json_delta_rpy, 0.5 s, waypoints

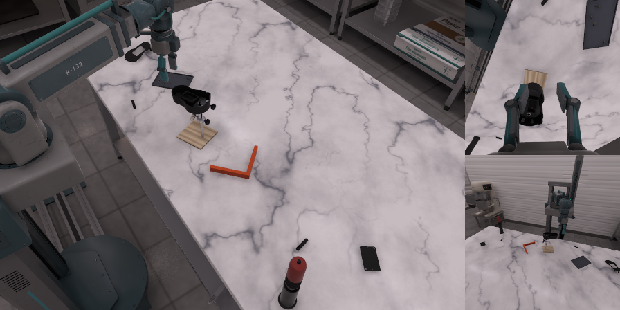R 524 127 225, 1 0 -100, 81 59 1, 51. Base. Camera 137 -810 972, 36 54 -76, 83 -56 0

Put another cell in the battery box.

{"arm": {"position": {"x": -5.7, "y": 44.4, "z": 1.8}, "rotation": {"roll": -0.2, "pitch": 0.0, "yaw": 50.0}}, "base": {"forward": 0.0, "left": -0.2, "turn_left": 0.0}}
